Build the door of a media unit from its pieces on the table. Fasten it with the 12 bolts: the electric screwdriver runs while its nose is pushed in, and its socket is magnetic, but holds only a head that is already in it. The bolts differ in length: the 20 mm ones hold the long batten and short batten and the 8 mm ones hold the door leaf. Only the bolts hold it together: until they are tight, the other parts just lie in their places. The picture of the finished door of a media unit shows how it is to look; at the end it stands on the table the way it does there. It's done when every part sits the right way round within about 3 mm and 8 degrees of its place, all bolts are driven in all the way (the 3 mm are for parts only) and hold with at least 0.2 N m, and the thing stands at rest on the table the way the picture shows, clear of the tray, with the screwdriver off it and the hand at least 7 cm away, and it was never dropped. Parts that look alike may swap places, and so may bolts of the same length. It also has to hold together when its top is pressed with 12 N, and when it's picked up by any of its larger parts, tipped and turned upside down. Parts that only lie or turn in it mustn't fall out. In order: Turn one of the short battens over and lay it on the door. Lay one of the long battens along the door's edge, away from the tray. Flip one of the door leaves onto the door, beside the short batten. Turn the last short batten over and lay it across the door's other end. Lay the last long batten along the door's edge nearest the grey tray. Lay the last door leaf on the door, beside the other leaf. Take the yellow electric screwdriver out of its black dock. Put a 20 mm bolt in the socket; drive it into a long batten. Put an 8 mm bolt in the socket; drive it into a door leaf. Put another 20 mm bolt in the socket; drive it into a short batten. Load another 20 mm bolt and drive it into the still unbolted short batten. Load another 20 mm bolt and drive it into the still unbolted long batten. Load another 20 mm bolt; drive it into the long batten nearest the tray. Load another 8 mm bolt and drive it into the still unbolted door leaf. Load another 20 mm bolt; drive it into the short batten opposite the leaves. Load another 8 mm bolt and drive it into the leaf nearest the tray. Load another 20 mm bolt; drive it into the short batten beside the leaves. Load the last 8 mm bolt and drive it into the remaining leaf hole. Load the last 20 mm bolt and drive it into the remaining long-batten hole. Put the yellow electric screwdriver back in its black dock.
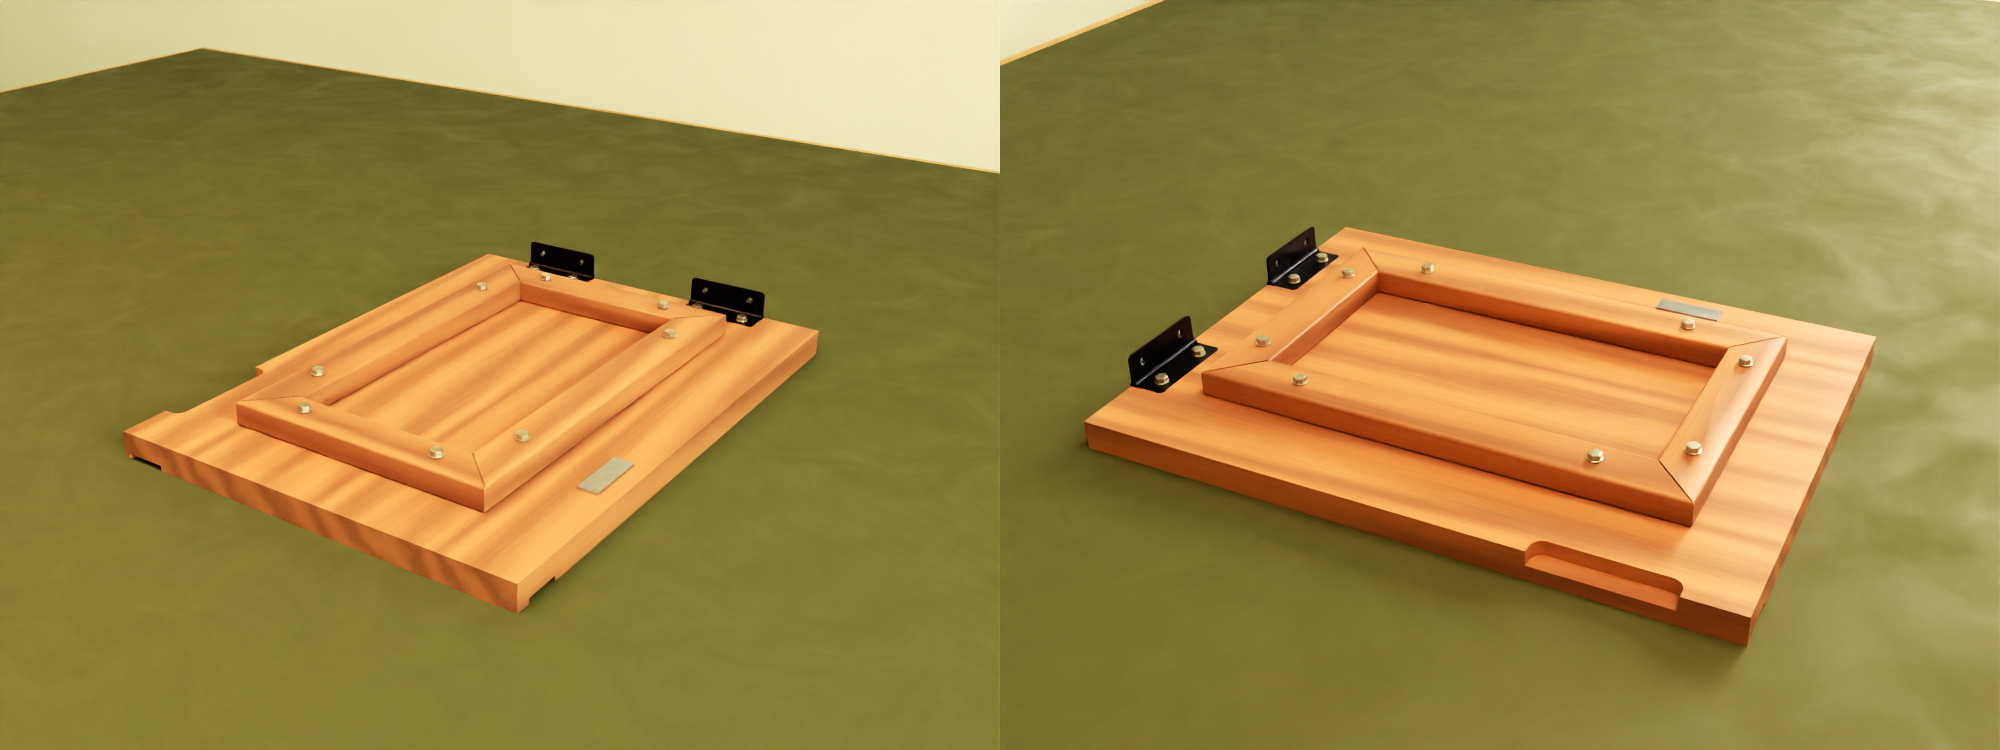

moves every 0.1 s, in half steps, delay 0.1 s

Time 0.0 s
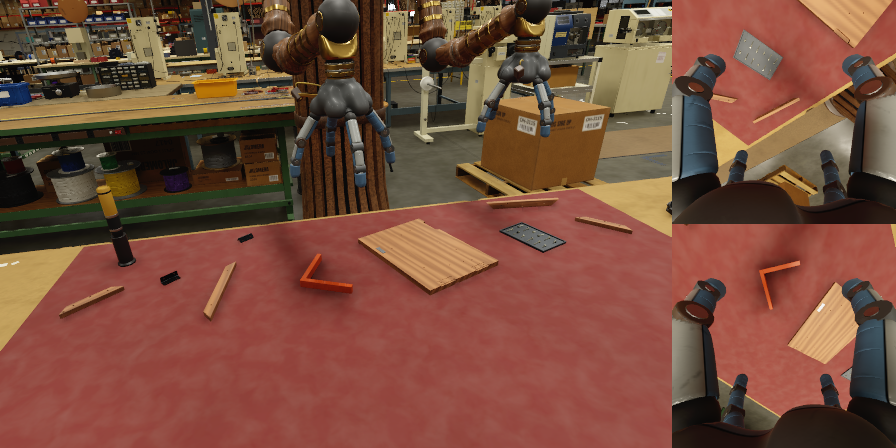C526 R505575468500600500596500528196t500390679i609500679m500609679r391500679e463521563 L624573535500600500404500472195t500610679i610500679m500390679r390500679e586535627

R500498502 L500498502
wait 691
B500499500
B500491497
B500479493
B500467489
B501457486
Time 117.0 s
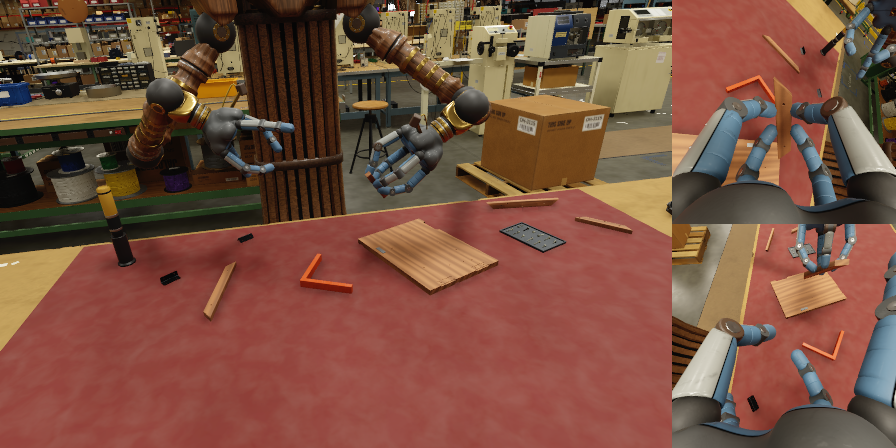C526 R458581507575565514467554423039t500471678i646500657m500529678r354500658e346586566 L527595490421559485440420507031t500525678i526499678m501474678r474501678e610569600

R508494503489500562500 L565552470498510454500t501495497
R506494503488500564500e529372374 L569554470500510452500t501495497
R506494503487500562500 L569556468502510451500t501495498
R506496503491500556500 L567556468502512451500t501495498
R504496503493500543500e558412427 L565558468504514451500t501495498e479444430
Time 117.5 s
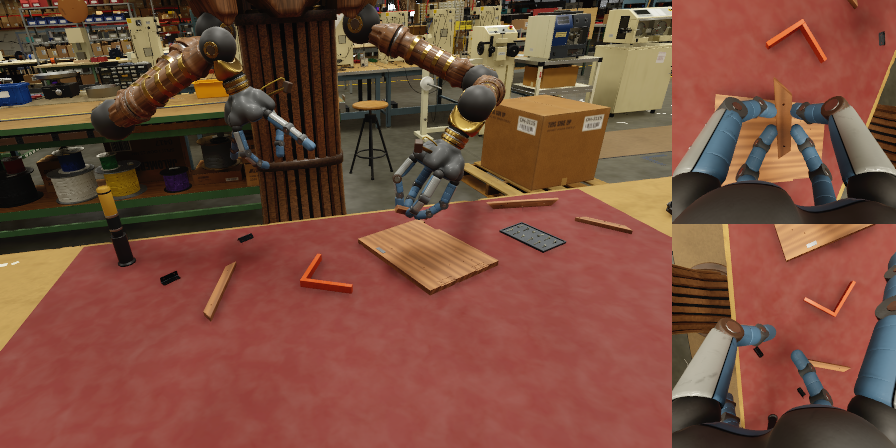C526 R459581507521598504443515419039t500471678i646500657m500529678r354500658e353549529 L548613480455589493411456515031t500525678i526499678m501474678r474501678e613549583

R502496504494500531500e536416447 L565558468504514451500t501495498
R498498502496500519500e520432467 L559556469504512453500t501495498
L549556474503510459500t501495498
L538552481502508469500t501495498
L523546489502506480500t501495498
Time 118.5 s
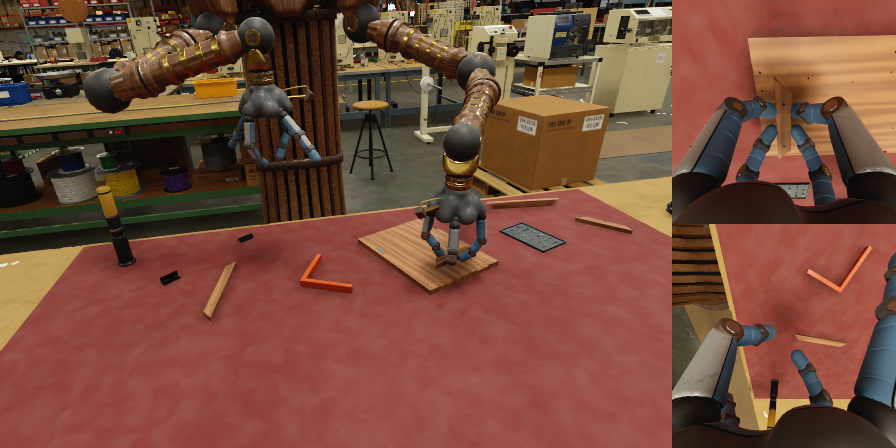C526 R458581507500600500442500419039t500471678i646500657m500529678r354500658e358536521 L569637470500600501404499527031t500525678i526499678m501474678r474501678e602543566

Lt501495498i493506497
R498498502 Lt501495498
Lt501495498
Lt501494497
Lt501494497
Lt501495497
Lt501495498
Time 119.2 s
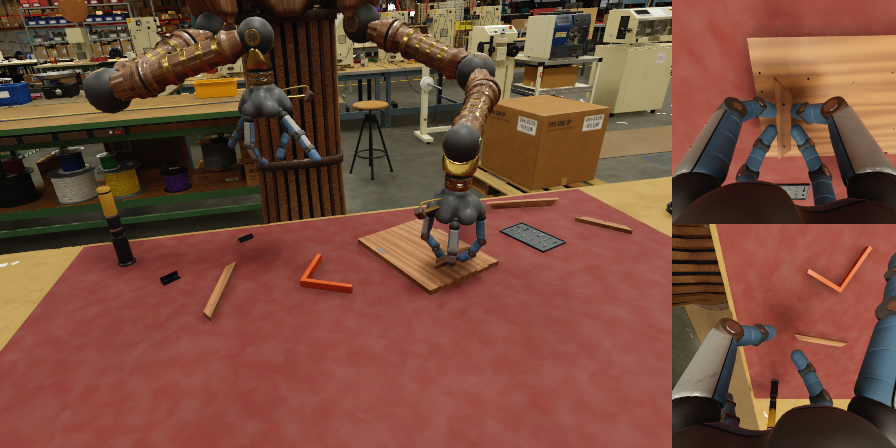C526 R458581507500600500442501419039t500471678i646500657m500529678r354500658e358536521 L569638470500600501404499527031t500525678i526499678m501474678r474501678e602543566

Lt501495498
Lt501495498
Lt501495497
Lt501494497
Lt501495498
Lt501495498
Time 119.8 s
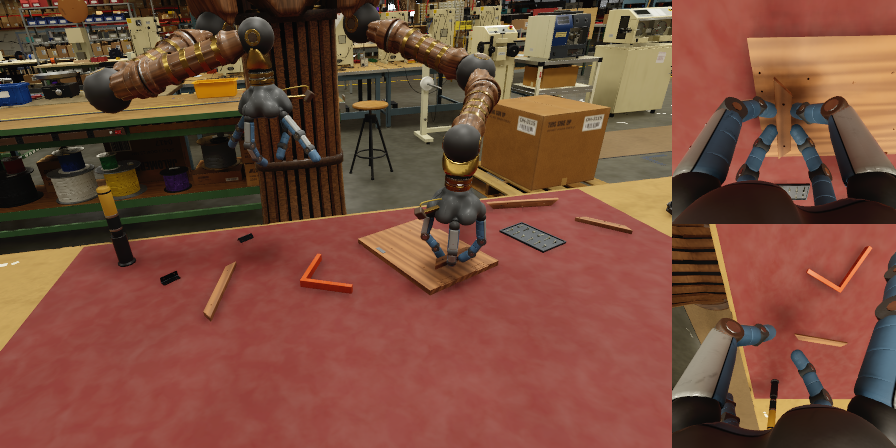C526 R458581507500600500442501419039t500471678i646500657m500529678r354500658e358536521 L569638470500600501404499527031t500525678i526499678m501474678r474501678e603543566

Lt501495498
Lt501494497
Lt501494497
Lt501495497
Lt501495498
Lt501495498
Lt501495498
Lt501494497
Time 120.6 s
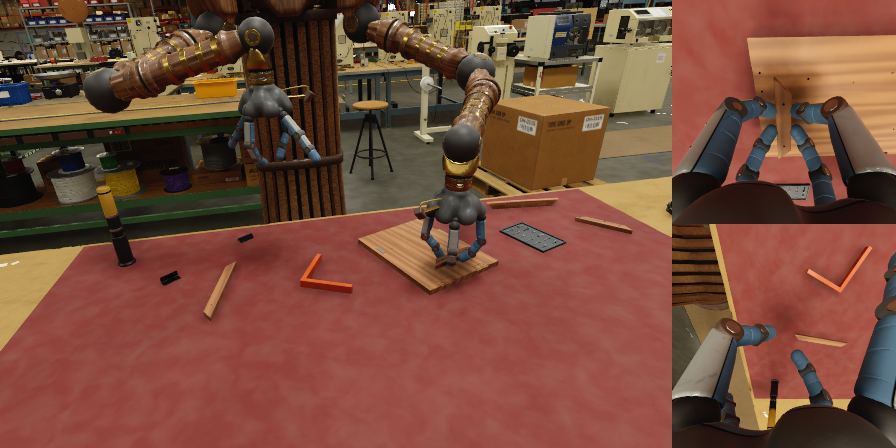C526 R458581507500600500442501419039t500471678i646500657m500529678r354500658e358536521 L569638470500600501404499527031t500525678i526499678m501474678r474501678e603543566

Lt501494497
Lt501495497
Lt501495498
Lt501495498
Lt501495498
Lt501494497
Lt501494497
Lt501495497
Lt501495498
Lt501495498
Lt501495498
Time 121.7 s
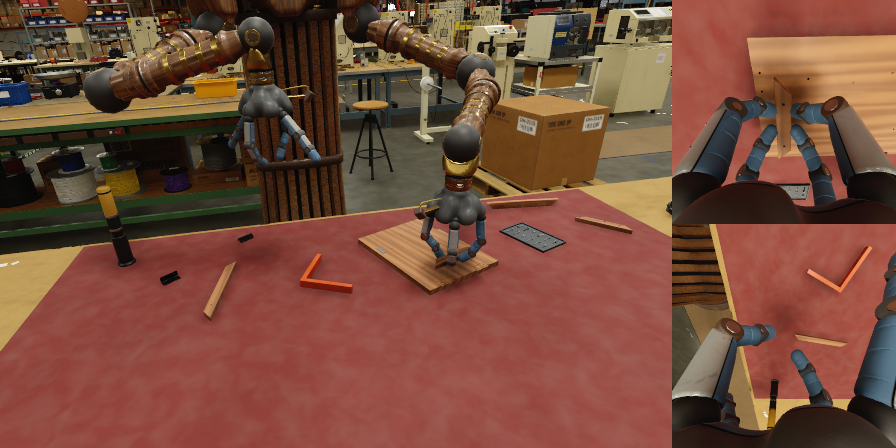C526 R458581507500600500442501419039t500471678i646500657m500529678r354500658e358536521 L569638470500600501404499527031t500525678i526499678m501474678r474501678e603543566

Lt501494497
Lt501494497
Lt501495497
Lt501495498
Lt501495498
Lt501495498
Lt501495497
Lt501495497
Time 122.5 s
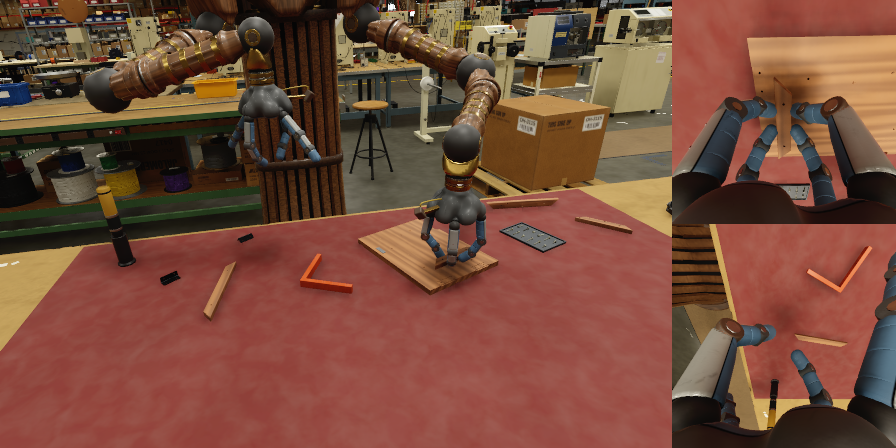C526 R458581507500600500442501419039t500471678i646500657m500529678r354500658e358536521 L569638470500600501404499527031t500525678i526499678m501474678r474501678e603543566

Lt501495498
Lt501495498
Lt501495498
Lt501495498
Lt501495498
L498500502t501494498
L498502500t501494497
L498508500t501495497
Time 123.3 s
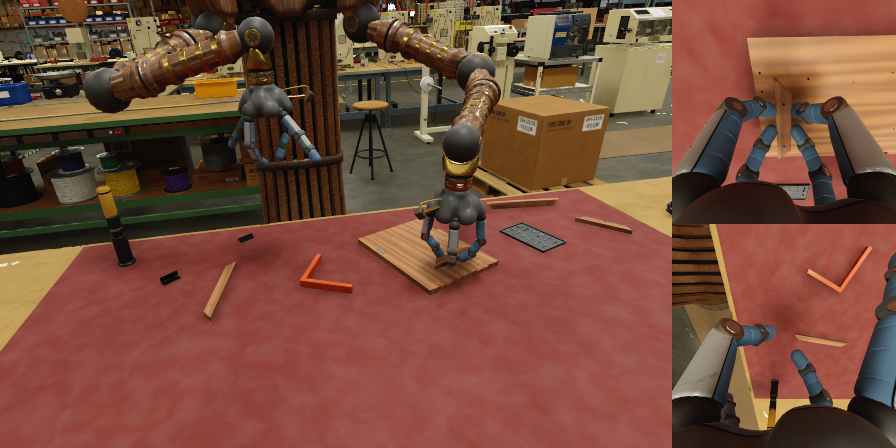C526 R458581507500600500442501419039t500471678i646500657m500529678r354500658e358536521 L569638470500600501404499527031t500525678i526499678m501474678r474501678e602543566

L498514500t501495497e491504491
L496516502t501495497
L498512502t501495498
L498508502498500500500t501495498
L496504502t501495498
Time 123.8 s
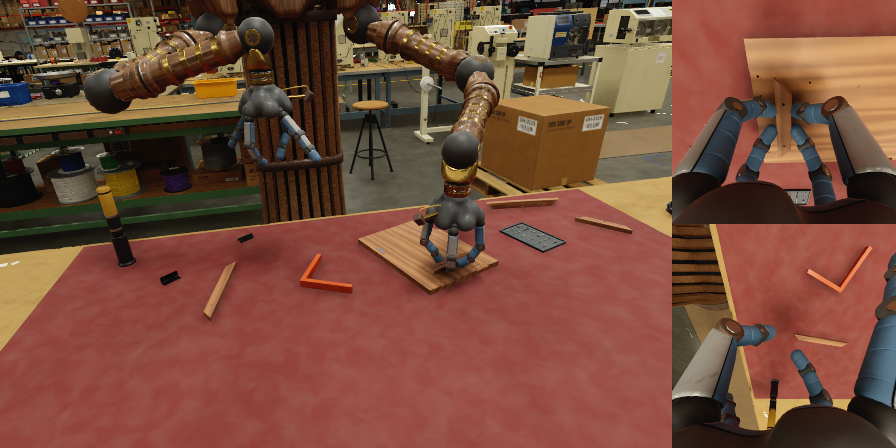C526 R458581507500600500442501419039t500471678i646500657m500529678r354500658e358536521 L568642470500600501404499527031t500525678i526499678m501474678r474501678e602544566

Lt501495498
L498498502t501495498
Lt501494498
Lt501494497
Lt501495497
Lt501495497
